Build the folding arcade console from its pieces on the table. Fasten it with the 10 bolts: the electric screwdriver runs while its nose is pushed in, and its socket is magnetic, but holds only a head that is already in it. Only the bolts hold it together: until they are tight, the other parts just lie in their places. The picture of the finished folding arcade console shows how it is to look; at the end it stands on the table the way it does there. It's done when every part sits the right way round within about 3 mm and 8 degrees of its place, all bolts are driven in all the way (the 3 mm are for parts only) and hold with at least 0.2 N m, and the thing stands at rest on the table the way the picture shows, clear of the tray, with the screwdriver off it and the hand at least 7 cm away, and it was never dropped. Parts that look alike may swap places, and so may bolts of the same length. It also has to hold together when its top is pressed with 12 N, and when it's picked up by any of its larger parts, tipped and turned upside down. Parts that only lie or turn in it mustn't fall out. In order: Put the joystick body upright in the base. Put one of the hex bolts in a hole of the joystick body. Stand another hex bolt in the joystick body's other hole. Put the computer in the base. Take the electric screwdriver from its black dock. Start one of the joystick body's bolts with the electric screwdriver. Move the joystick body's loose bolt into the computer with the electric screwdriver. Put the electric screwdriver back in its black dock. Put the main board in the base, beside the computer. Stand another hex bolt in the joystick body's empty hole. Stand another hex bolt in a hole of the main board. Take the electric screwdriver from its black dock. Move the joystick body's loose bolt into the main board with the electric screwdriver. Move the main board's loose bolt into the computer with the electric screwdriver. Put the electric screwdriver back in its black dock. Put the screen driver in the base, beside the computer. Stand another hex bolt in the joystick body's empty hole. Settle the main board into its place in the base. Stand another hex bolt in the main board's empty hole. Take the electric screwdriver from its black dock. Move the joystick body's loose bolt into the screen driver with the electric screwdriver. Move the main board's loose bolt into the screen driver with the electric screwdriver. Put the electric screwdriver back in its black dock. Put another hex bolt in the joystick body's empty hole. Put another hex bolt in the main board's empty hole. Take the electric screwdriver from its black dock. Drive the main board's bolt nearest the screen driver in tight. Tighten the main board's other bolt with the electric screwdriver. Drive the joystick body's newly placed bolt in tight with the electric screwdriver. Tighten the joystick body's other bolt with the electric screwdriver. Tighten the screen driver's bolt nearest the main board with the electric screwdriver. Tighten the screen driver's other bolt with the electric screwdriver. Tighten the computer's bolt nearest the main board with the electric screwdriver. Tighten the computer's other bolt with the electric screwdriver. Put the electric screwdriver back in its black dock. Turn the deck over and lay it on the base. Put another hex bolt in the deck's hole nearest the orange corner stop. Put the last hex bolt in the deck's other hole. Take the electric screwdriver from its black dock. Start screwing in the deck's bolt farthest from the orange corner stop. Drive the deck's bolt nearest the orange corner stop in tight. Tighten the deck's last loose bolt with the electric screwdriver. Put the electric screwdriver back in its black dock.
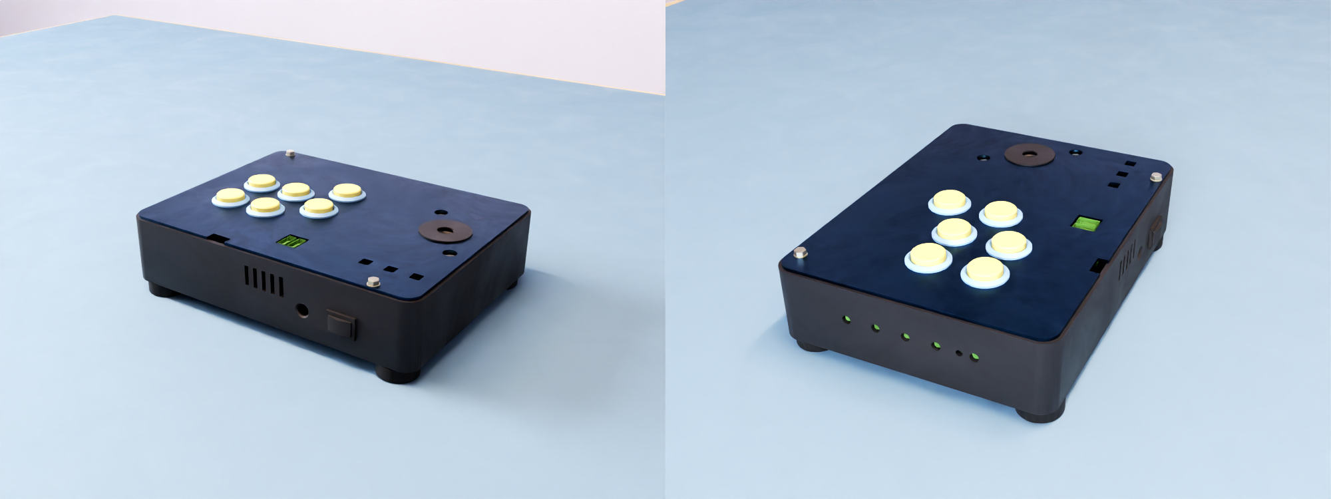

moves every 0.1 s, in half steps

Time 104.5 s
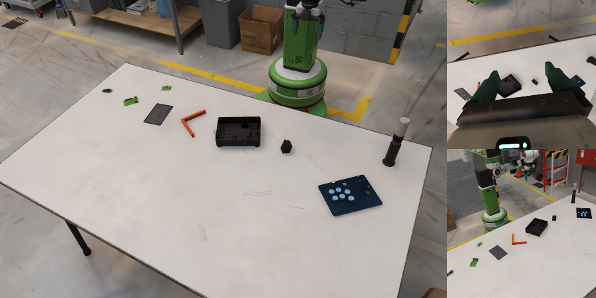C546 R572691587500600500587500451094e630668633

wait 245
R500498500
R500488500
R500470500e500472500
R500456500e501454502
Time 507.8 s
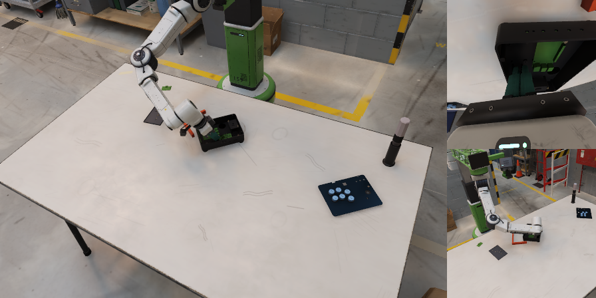C546 R470774528541589520457500590006e397701580

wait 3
R501498502500500500504
hold
R500500500
hold
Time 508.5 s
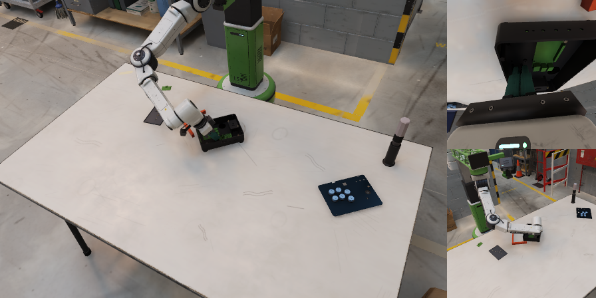C546 R470774529541589520457500590007e397701580

hold
hold
hold
hold
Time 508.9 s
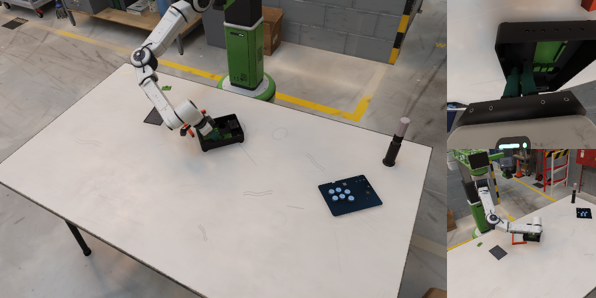C546 R470774529541589520457500590010e397701580

hold
hold
hold
hold
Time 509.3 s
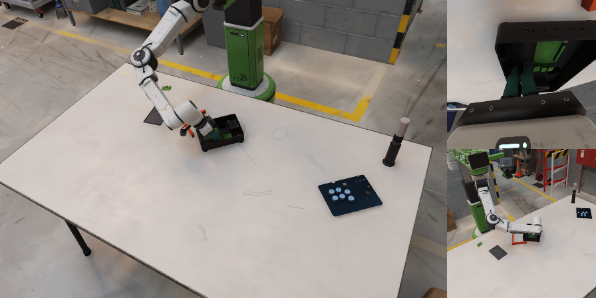C546 R470774529541589520457500590010e397701580

hold
hold
hold
hold
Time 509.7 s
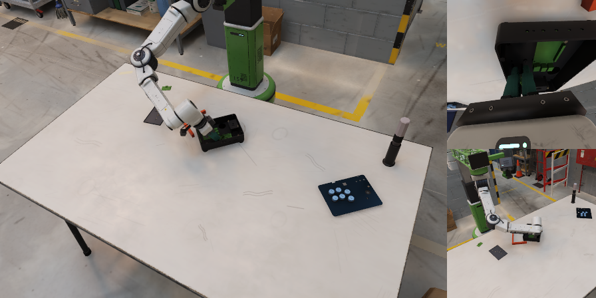C546 R470774529541589520457500590010e397701580

hold
hold
hold
hold
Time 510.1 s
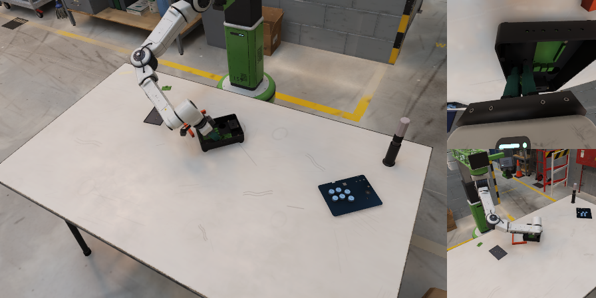C546 R470774529541589520457500590010e397701580

hold
hold
hold
hold
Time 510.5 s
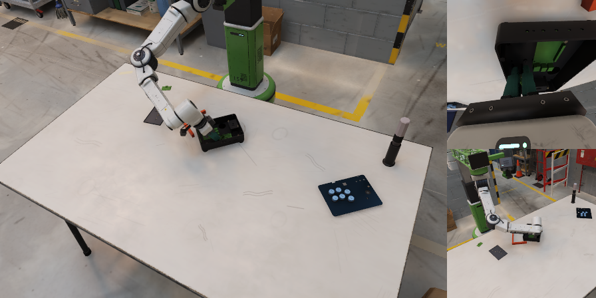C546 R470774529541589520457500590010e397701580

hold
hold
hold
hold
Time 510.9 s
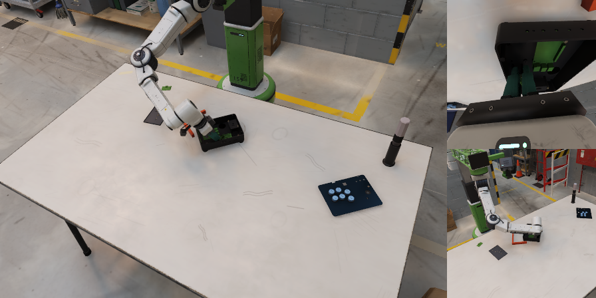C546 R470774529541589520457500590010e397701580

hold
hold
hold
hold
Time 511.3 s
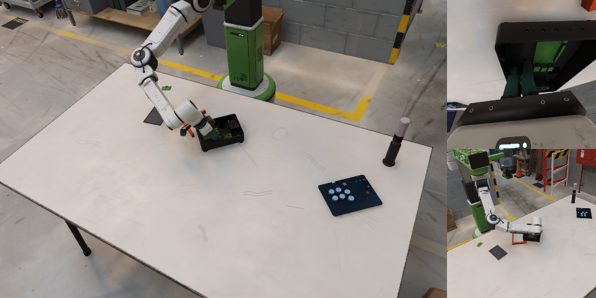C546 R470774529541589520457500590010e397701580

hold
hold
hold
hold
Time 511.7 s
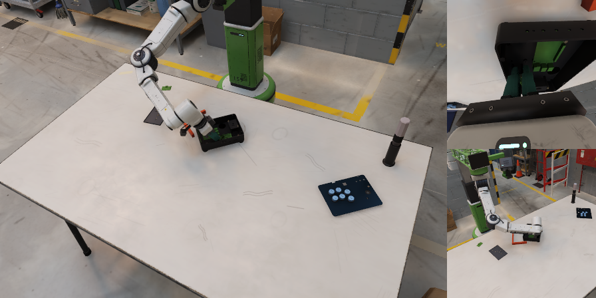C546 R470774529541589520457500590010e397701580

hold
hold
hold
hold
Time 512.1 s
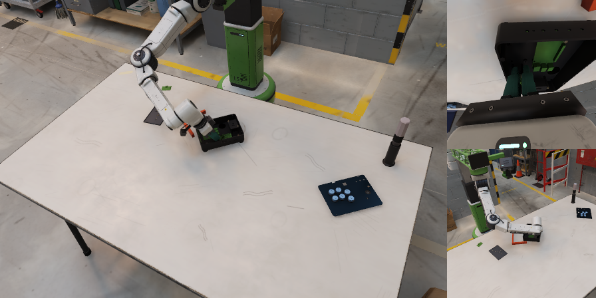C546 R470774529541589520457500590010e397701580

hold
hold
hold
hold
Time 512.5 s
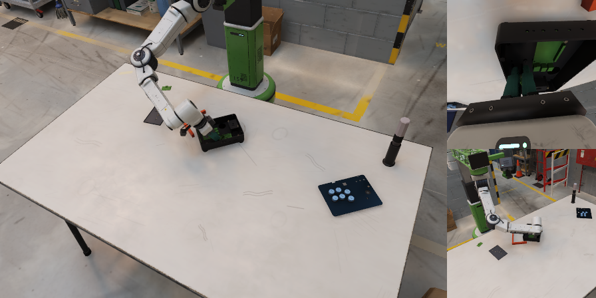C546 R470774529541589520457500590010e397701580

hold
hold
hold
hold
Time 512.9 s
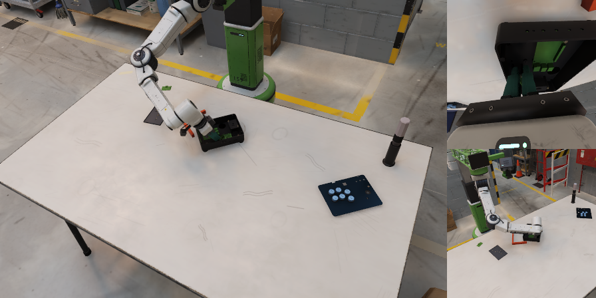C546 R470774529541589520457500590010e397701580

hold
hold
R500498500
R500490500
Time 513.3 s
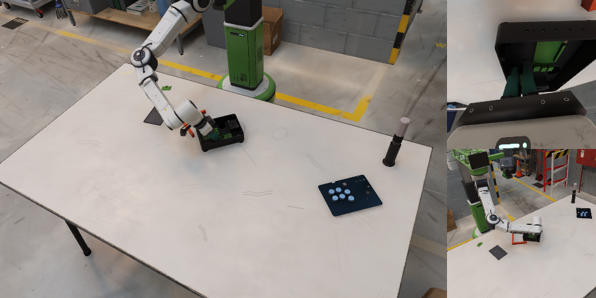C546 R470773529541589520457500590010e397701580

R500480500
R498474501
R499474503
R498474501
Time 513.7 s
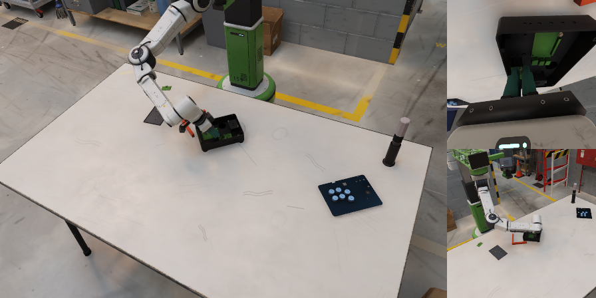C546 R470768529541589520457500590010e396699580

R500472500
R500474500
R500480500
R500488500
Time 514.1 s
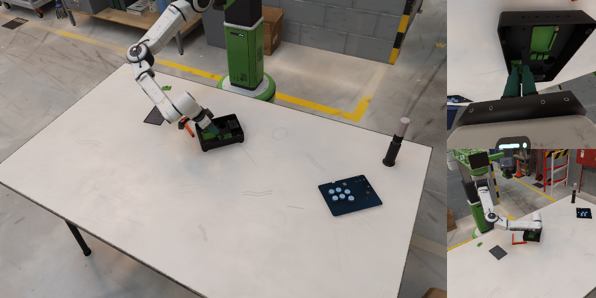C546 R470764529541589520457500590010e394696580

hold
hold
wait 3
B499503500
B498508500
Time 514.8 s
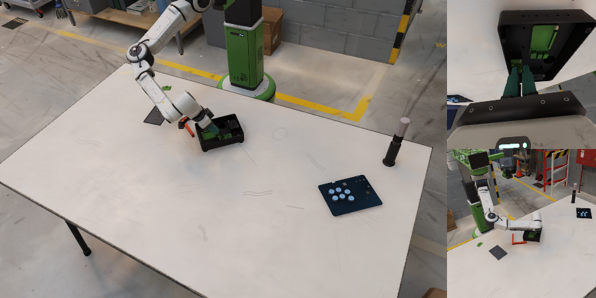C546 R470763528541589520457500590010e395696580

B497512500
B496517500
B495522500
B494527501
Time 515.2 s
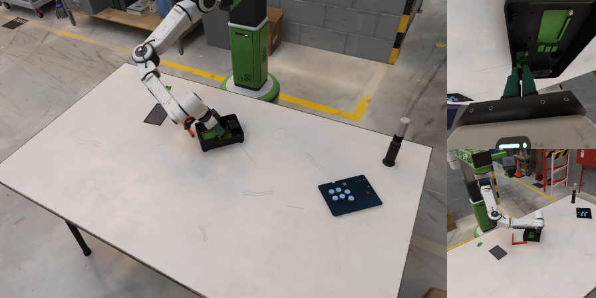C546 R478763526541589520457500590010e402696577

B492531501
B491535500
B491539500
B490543501
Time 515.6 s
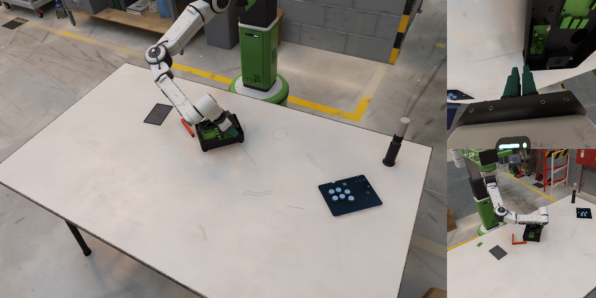C546 R493763522541589520457500590010e418696573

B489546501
B488548500
B488550500
B487553501
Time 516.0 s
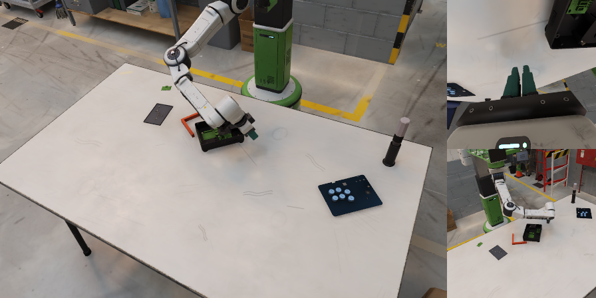C546 R515763516541589520457500590010e439696567

B487554501
B487555501
B487556501
B487556500
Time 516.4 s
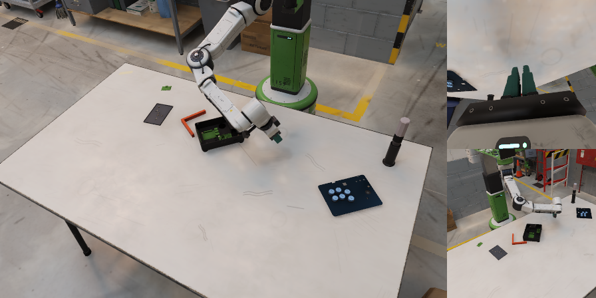C546 R540763509541589520456500590010e464696560

B486555500
B486554501
B487553501
B488551501
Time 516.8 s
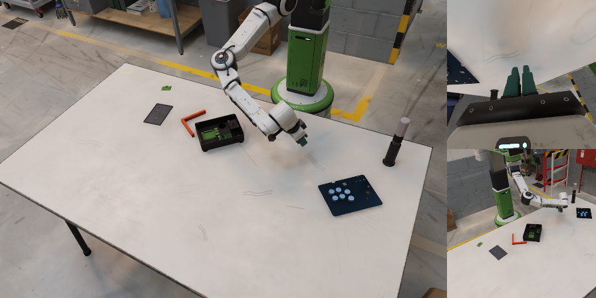C546 R564763502541589520456500590010e488696553

B488549501
B489546500
B490543500
B490540501
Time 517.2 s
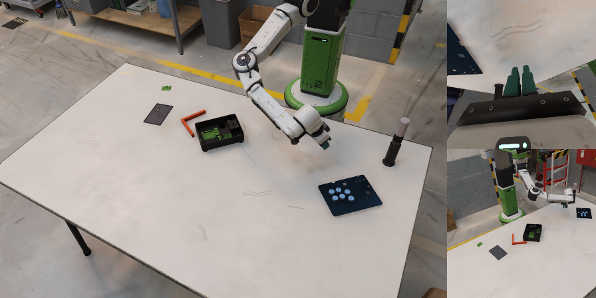C546 R585763497541589520456500590010e509696547

B491536501
B492532500
B494528500
B495523501
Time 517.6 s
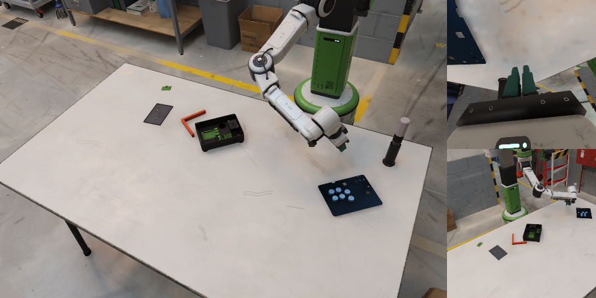C546 R600763493541589520456500590010e523696543

B495518500
B496514500
B498509500
hold
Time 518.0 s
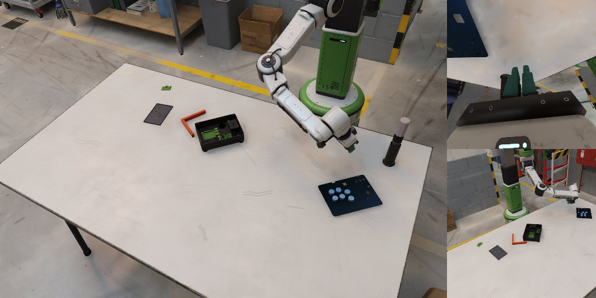C546 R606763491541589520456500590010e530696541

hold
hold
hold
hold
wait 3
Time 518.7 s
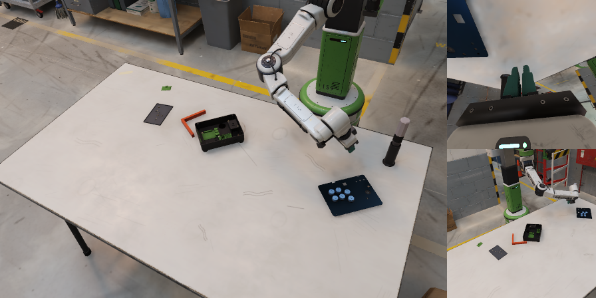C546 R606763491541589520456500590010e530696541

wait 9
R503498501500500500540
R511488499499502503540
R521474498497504508540
R539456498497506513540
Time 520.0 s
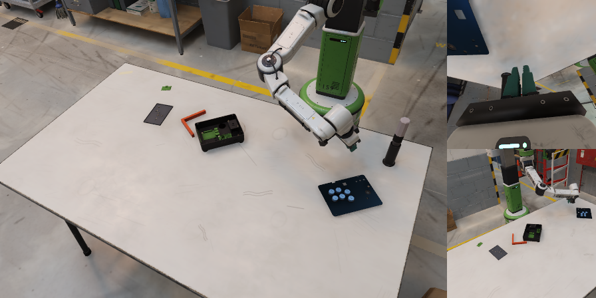C546 R608761491539590519457499590010e530694539

R555442497496510518540
R563430497495512521540
R565424496495512521533
R569422494495512521500
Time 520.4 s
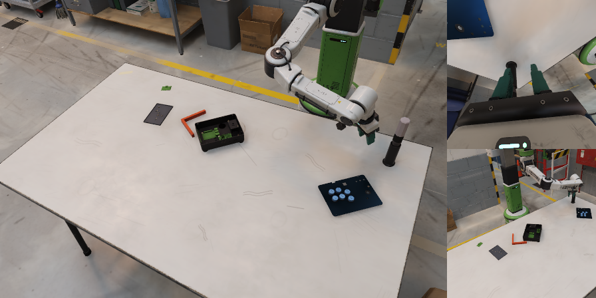C546 R621747490527595513465497594043e538680529

R572422495493512522500
R572424495493512522500
R570424496493512522500
R565428496492512520500
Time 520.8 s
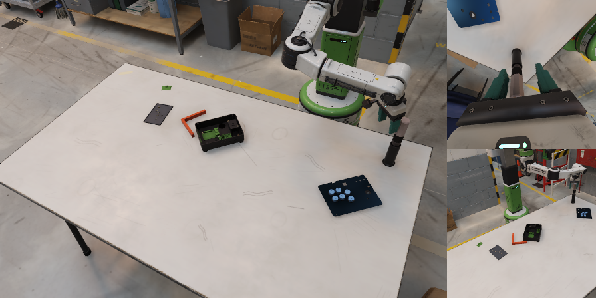C546 R636730489512599506474497597058e553664517

R559434497493510517500
R547448496494510514500
R537464497494508510500
R521488498496504506500
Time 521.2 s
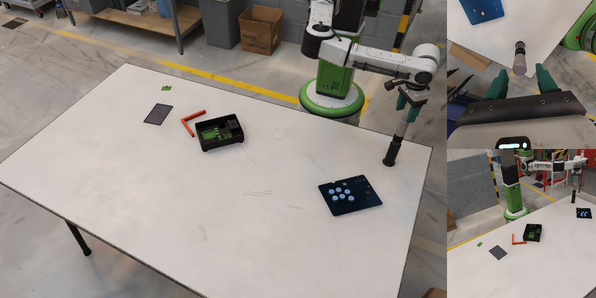C546 R647719488502600501481499598058e567653513

R510510497
hold
R500504500498500501500
hold
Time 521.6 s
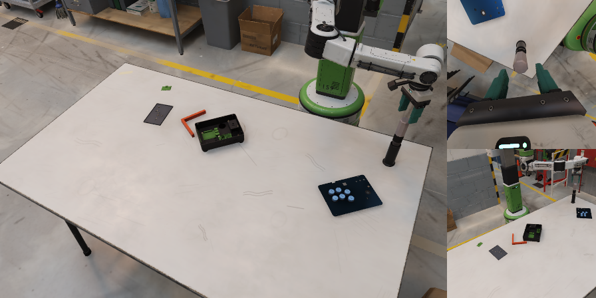C546 R648721488500600500482500598058e569654512

R500500500500500500500
hold
hold
hold
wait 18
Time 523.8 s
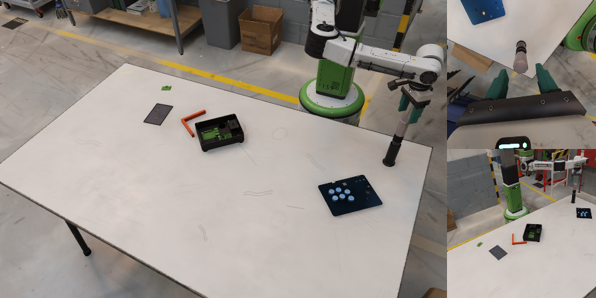C546 R648721488500600500482500598058e569654512

R501504502500500500492
R500518500
R497534499
R496550500
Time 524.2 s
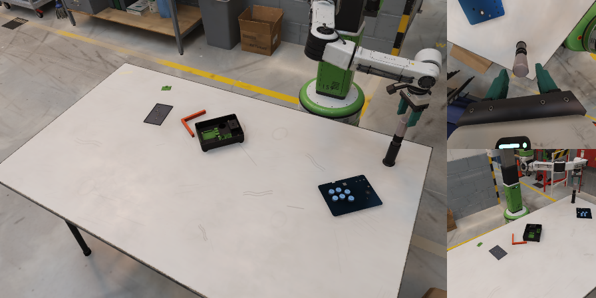C546 R648726488500600500482500598052e570656512

R496558500501500502500
R497556499501500502496
R500546500
R500534500
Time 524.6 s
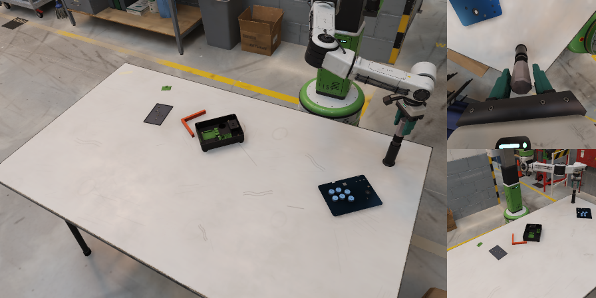C546 R647737488499600501482499598046e570662512

R500522500
R500510500
hold
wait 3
R500498500500500500460
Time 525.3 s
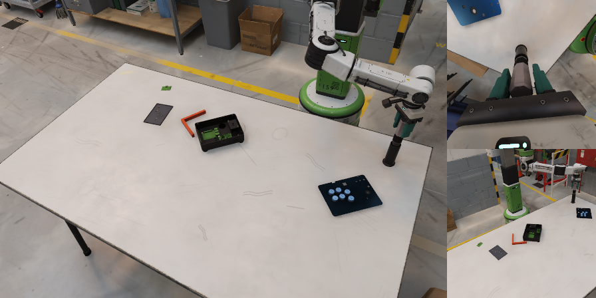C546 R647739487499600501482499598046e571664512

R500498500500500500460
R500500500500500500460
R500500500500500500460
R500500500500500500465
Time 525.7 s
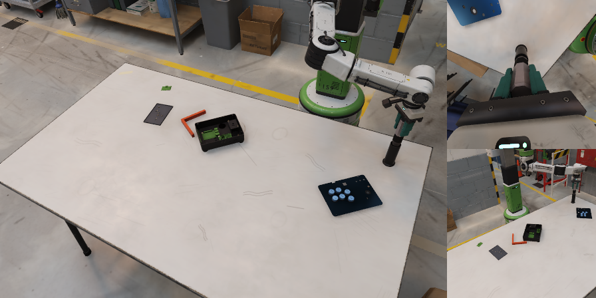C546 R647739487499600501482499598033e571664512

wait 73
R500496500
R501480502e496496500
R501458502
R500432500
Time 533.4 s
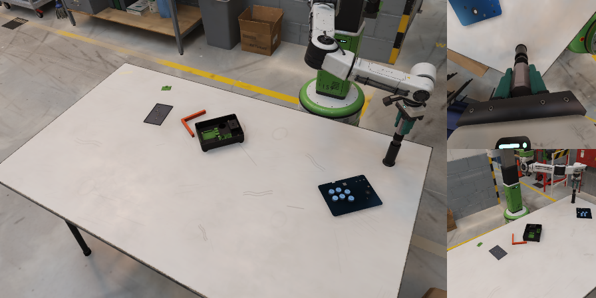C546 R647736488499600501482499598033e570663512

R500412500
R499406503
R499406503
R497410504
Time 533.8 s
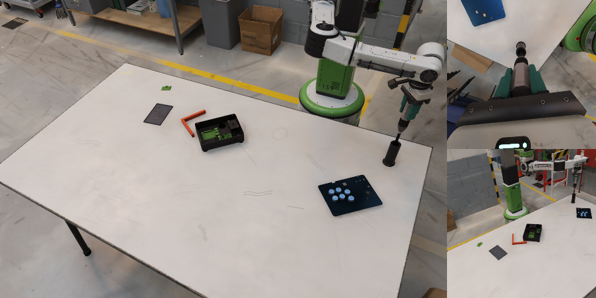C546 R647717488499600501482499598033e569652513

R490418507500502500500
R471436513500504500500
R449456519500508500500
R429480525500510500500
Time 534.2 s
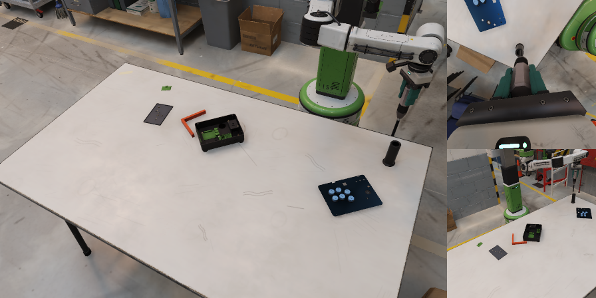C546 R641703490499600501485499599033e563644516

R418496528500512500500
R408506531500514500500e411506536
R403508534500514500500
R399508535500514500500
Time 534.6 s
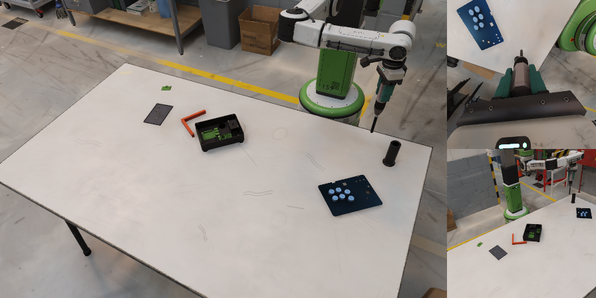C546 R622704497500600500495500600033e544644524

R399508535502516499500
R399506535503516501500
R399510535501514502500
R400510537500514500500
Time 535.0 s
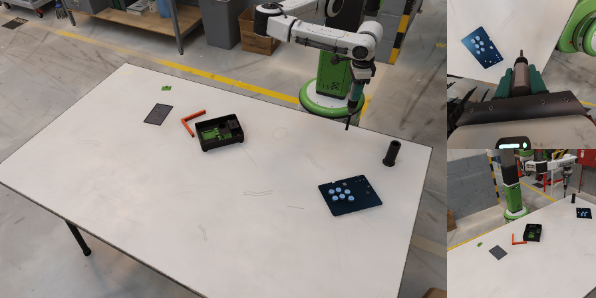C546 R600706504500600500506500600033e526644539

R400510537500516500500
R400508537500516500500e433512593
R398508538500514500500
R398510538500514500500
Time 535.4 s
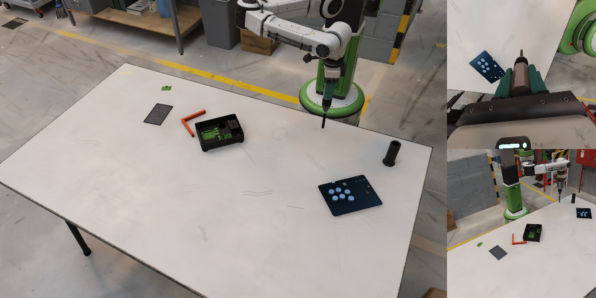C546 R578709512500600500517500598033e510647559

R400512537501516502500
R400510537501516502500
R399506540500514500500
R399504540500514500500
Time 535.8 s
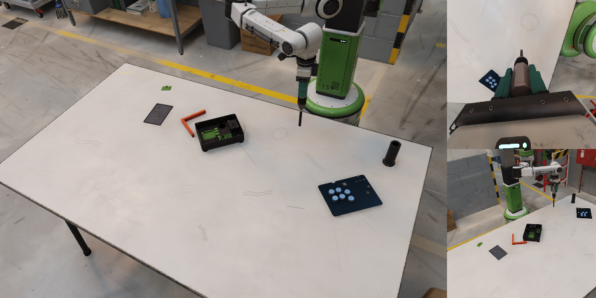C546 R557711520500600500528500596033e502649582

R402504536500516500500
R401504535500516500500e488514591
R401506535500514500500
R401508535500514500500
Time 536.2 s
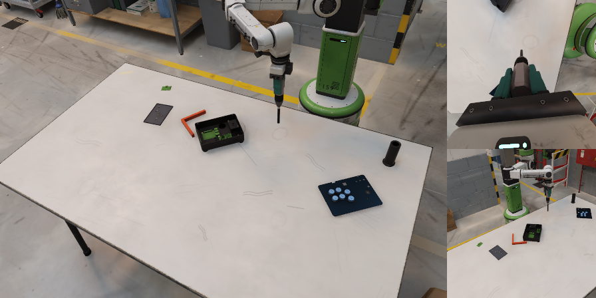C546 R535713528500600500539500592033e499651602

R401510535500516500500
R398506534501516502500
R400504533501514502500
R408502531500512500500
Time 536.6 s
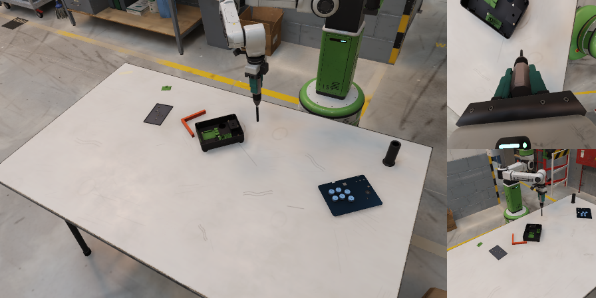C546 R514715535500600500549499587033e500653616

R416502529498512501500
R428504525498512501500e506512530
R440504524500510500500
R461506515
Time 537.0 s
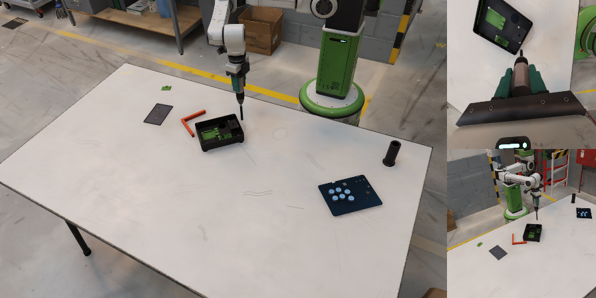C546 R498717541501600500556500583033e501655624

R479506508501502502500
R494506501
hold
R500498500
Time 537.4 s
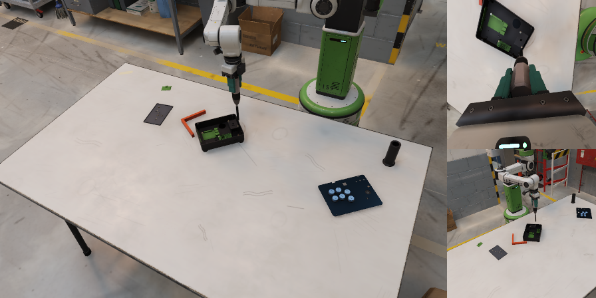C546 R495718542500600500557500582033e501655624

hold
hold
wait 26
R501504502500506500500
R498512505500514500500
